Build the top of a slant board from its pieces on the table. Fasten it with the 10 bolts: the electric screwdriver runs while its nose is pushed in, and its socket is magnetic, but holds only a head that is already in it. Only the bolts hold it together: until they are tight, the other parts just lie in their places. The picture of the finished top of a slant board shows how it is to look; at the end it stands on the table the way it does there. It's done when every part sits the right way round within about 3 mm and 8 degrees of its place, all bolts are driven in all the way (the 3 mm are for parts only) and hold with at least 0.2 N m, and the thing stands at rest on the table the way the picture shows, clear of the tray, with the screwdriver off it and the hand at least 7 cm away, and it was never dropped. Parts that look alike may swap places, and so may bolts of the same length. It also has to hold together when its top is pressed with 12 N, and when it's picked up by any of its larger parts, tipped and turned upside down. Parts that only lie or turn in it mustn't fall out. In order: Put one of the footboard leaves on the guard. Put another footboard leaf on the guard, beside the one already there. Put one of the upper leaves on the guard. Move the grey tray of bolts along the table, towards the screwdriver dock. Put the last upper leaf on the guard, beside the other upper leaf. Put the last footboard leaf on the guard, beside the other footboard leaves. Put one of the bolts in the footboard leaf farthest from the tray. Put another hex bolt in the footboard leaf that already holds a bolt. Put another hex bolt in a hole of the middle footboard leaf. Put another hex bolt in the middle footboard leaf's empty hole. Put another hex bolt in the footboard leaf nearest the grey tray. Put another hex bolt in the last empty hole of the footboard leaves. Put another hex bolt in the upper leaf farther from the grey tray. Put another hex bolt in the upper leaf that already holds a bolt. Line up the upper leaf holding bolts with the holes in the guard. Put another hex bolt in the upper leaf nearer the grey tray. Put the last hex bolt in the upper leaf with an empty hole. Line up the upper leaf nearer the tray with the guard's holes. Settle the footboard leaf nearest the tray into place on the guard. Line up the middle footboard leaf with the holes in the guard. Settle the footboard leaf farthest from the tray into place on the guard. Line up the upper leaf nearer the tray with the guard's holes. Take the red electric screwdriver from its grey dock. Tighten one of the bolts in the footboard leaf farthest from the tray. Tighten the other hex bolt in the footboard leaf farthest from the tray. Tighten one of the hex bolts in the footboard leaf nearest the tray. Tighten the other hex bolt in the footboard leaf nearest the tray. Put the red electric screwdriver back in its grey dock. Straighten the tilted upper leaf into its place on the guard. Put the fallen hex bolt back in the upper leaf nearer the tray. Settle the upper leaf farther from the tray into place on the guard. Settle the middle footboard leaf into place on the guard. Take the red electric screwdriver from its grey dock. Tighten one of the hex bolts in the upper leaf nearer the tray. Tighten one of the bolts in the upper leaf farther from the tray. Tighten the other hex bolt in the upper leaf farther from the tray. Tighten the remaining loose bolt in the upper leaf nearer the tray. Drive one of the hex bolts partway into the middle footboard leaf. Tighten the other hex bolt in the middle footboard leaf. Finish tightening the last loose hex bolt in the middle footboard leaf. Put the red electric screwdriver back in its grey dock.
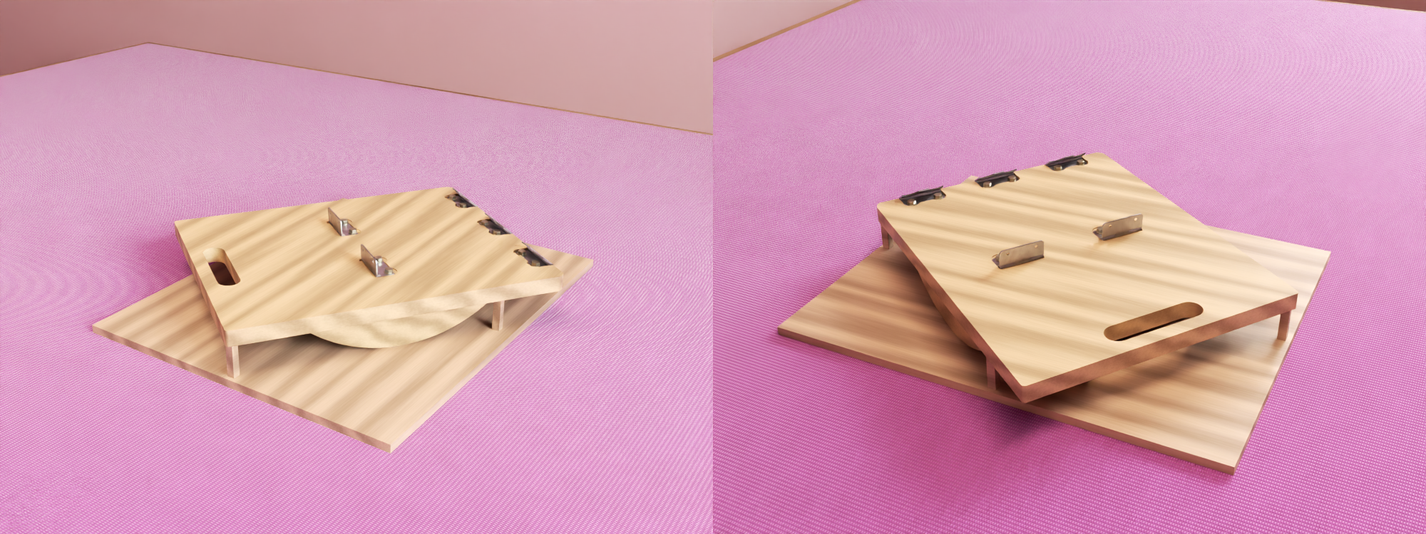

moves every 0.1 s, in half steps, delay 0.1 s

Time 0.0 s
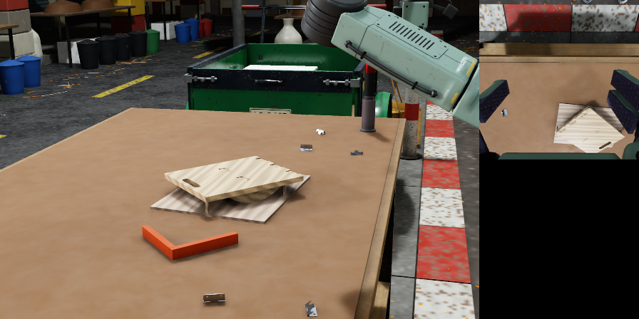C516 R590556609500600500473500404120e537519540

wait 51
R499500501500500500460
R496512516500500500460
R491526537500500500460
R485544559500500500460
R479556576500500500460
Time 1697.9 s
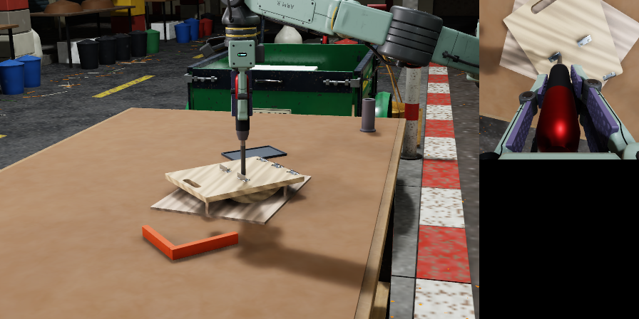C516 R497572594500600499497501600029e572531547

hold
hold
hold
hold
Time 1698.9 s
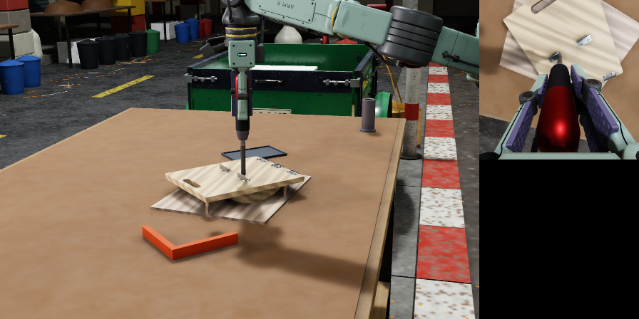C516 R497572594500600499497501600029e572531547

hold
hold
hold
hold
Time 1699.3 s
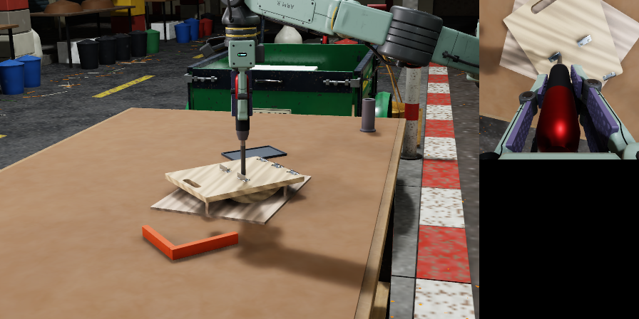C516 R497572594500600499497501600029e572531547

hold
hold
hold
hold
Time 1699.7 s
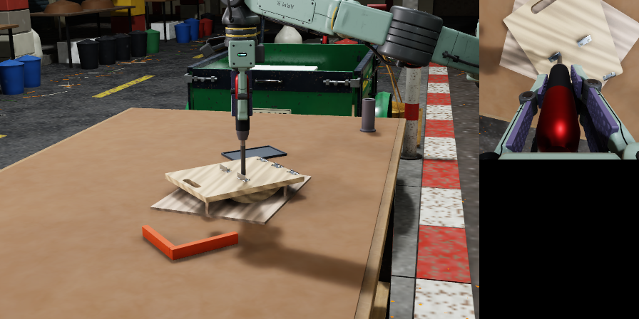C516 R497572594500600499497501600029e572531547

hold
R497504500
hold
R499504499
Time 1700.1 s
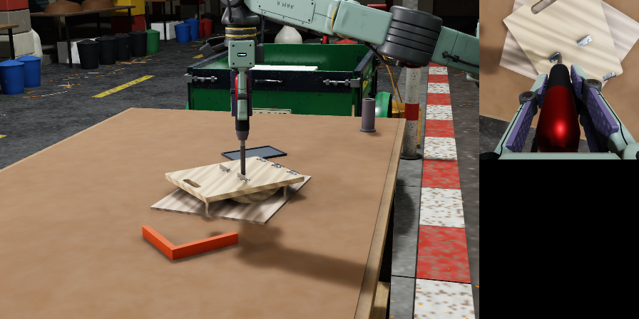C516 R497572594500600499497501600029e572531547

hold
hold
hold
hold
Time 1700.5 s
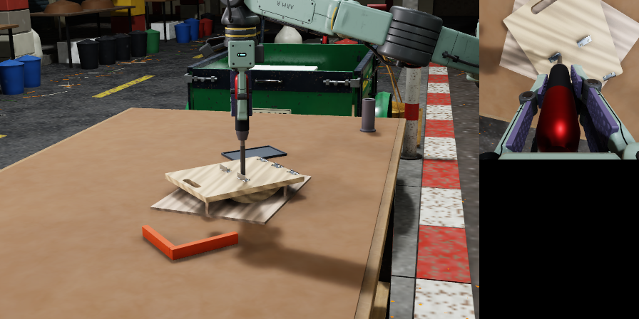C516 R497572594500600499497501600029e572531547

hold
hold
hold
hold
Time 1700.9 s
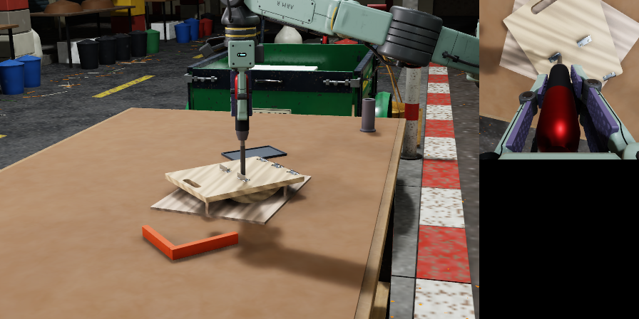C516 R497572594500600499497501600029e572531547

hold
hold
hold
hold
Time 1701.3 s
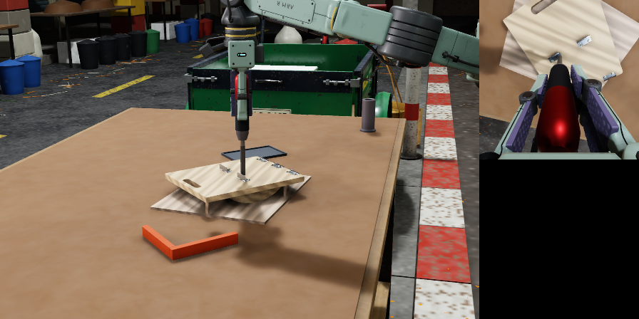C516 R497572594500600499497501600029e572531547

R500506500
hold
R500508500
hold
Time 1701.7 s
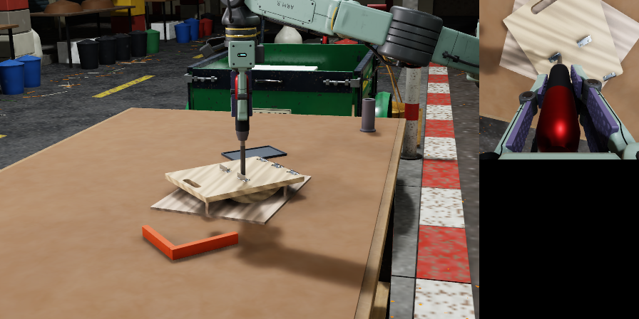C516 R497572594499600499497501600029e572531547

R499508499
R499510499
R499512499
R499512499
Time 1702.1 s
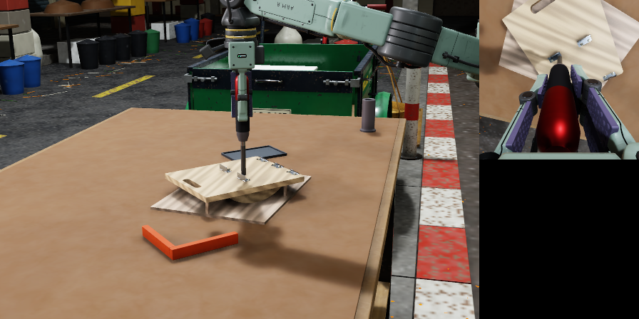C516 R497573594500600499497501600029e572531547

hold
hold
hold
hold
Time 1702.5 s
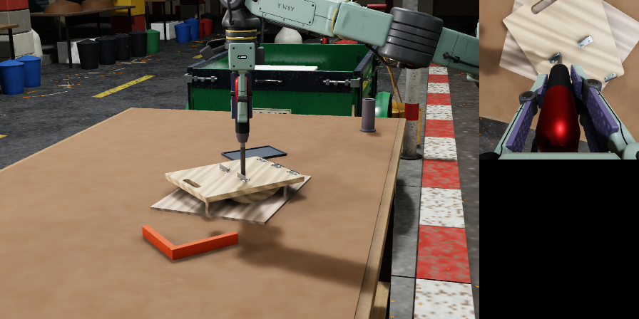C516 R497573593499600499497501600029e572531546

hold
hold
hold
hold
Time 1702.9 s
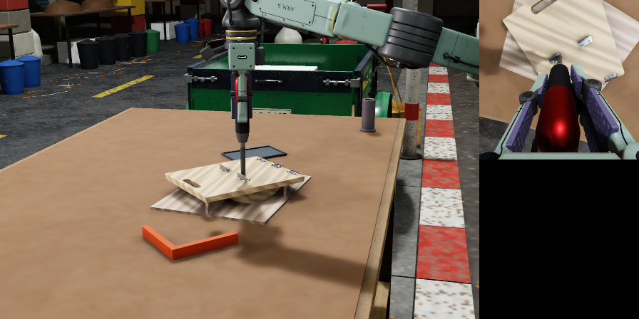C516 R497573593499600499496501600029e572531546

hold
hold
hold
R500508500
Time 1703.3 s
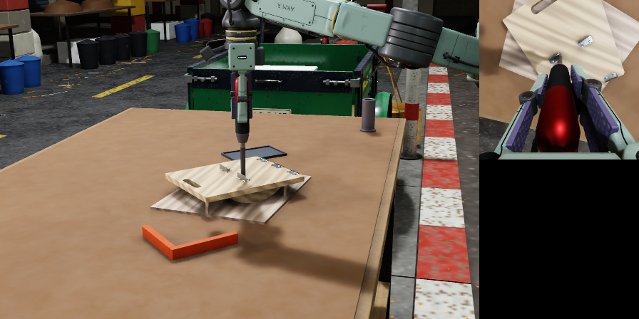C516 R497573593499600499496501600029e572531546

R500510500
hold
R501510499
R500510497
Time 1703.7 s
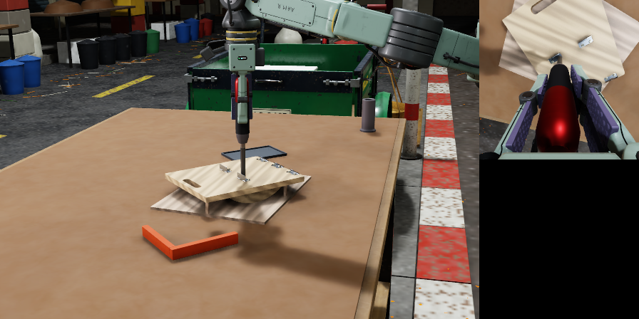C516 R497574593499600499497501600029e572531546

R499510499
R499510499
R500512500
hold
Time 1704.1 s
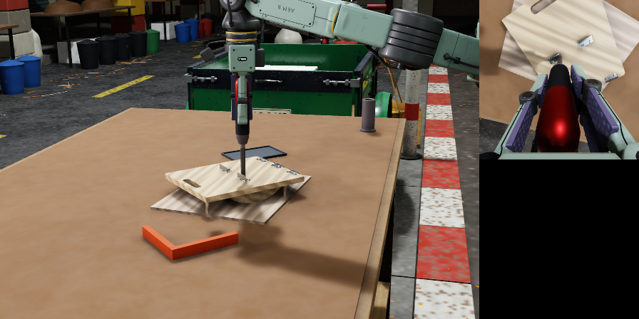C516 R497574593499600499497501600029e572532546

R500512500
hold
hold
R500512500
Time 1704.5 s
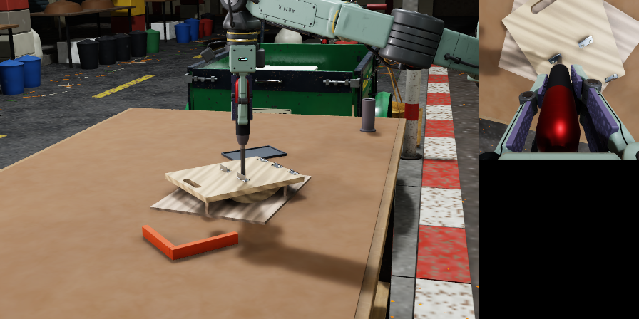C516 R497574593499600499496501600029e572532546

hold
hold
hold
hold
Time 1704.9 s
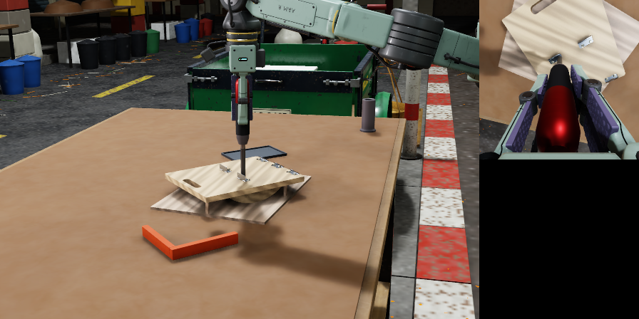C516 R497574593499600499496501600029e572532546

hold
hold
hold
hold
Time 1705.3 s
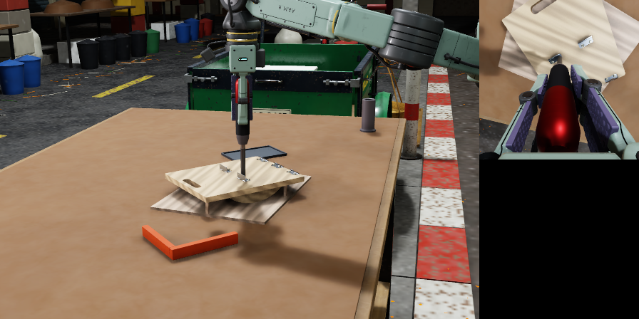C516 R497574593499600499496501600029e572532546

hold
hold
hold
hold
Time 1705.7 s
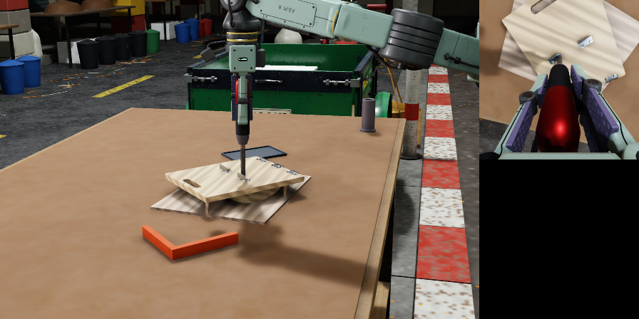C516 R497574593499600499496501600029e572532546

hold
hold
hold
hold
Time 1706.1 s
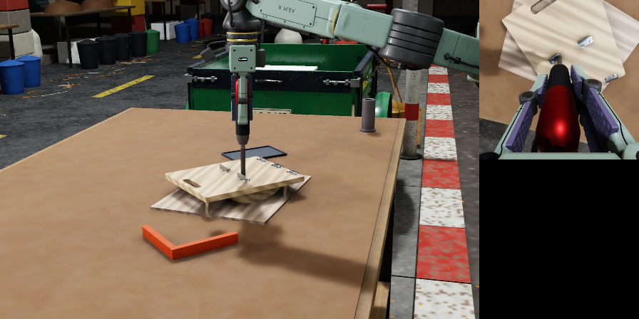C516 R497574593499600499496501600029e572532546

hold
hold
hold
hold
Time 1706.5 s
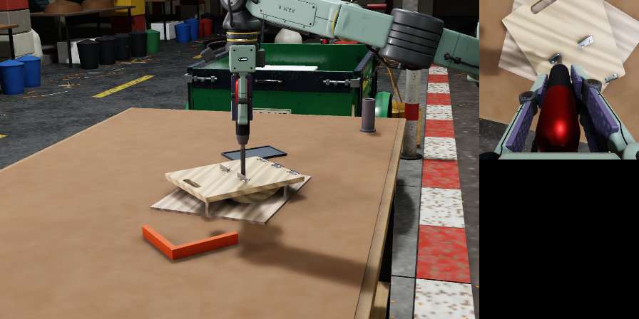C516 R497574593499600499496501600029e572532546

hold
hold
hold
hold
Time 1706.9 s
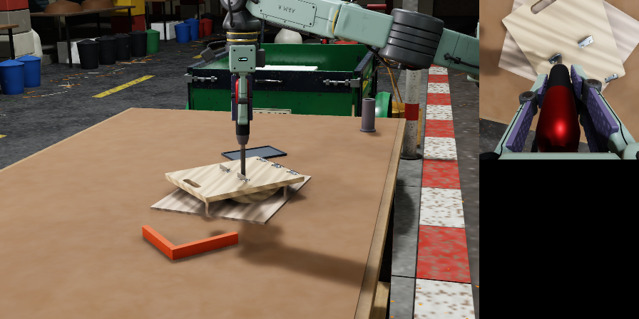C516 R497574593499600499496501600029e572532546

hold
hold
hold
hold
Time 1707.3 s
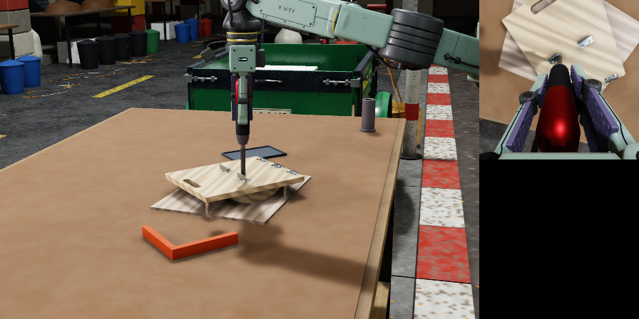C516 R497574593499600499496501600029e572532546

hold
hold
hold
hold
hold
